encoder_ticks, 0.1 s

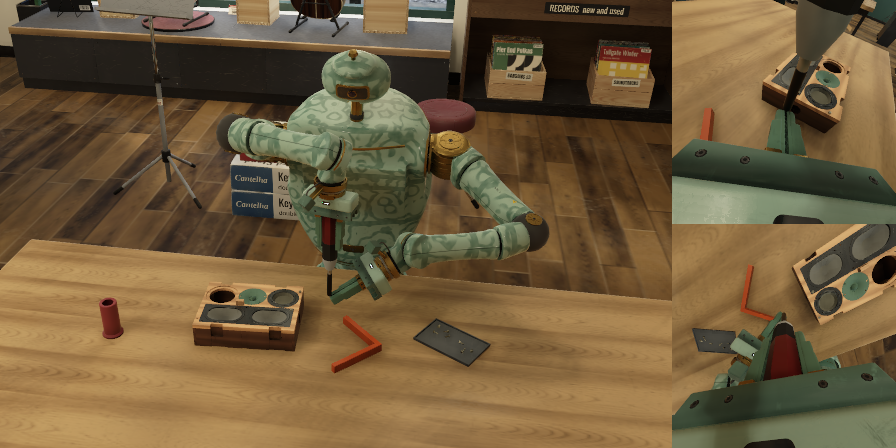R joints 135 5 -98 70 -102 116 37, 562 2 246, 1 0 -100, -22 -98 0, 31. L joints 87 45 -82 117 -125 33 3, 557 15 96, 38 -80 -46, -91 -42 0, 1. Torso joints 161. Base. Camera 1923 235 1089, -85 -14 -50, -16 99 1
3588,2109,933,2841,889,3373,2472,31,3042,2565,1119,3382,630,2429,2085,1,161,0,0,2048

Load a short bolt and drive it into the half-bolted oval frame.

3590,2108,932,2839,890,3376,2469,21,3042,2565,1119,3382,631,2428,2085,3,161,0,0,2048
